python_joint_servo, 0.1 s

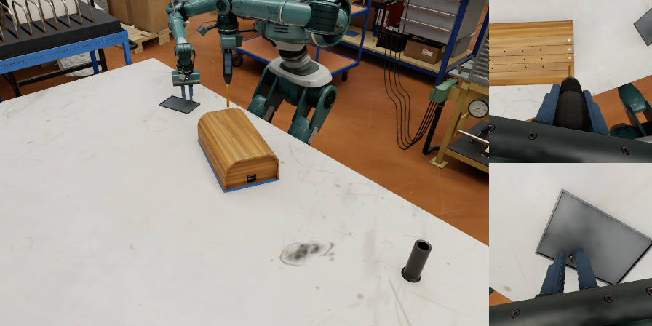R joints 62 54 -87 114 -113 79 2, 379 -214 785, 0 0 -100, 86 -50 0, 17. L joints 111 31 -98 107 -72 88 37, 410 89 1035, 0 0 -100, -60 -80 0, 31. Torso joints 376. Base. Camera 1225 1058 1586, -54 -59 -60, -74 67 1
right.servo_j([1.079, 0.934, -1.516, 1.991, -1.980, 1.384, 0.043])
right.gripper.move(0.017)
left.servo_j([1.935, 0.545, -1.704, 1.860, -1.257, 1.536, 0.649])
left.gripper.move(0.031)
torso.move(0.376)
base.move(0.000, 0.000, 0.000)

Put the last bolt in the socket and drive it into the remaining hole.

right.servo_j([1.078, 0.935, -1.516, 1.992, -1.981, 1.383, 0.043])
left.servo_j([1.933, 0.548, -1.705, 1.865, -1.259, 1.535, 0.651])
left.gripper.move(0.000)
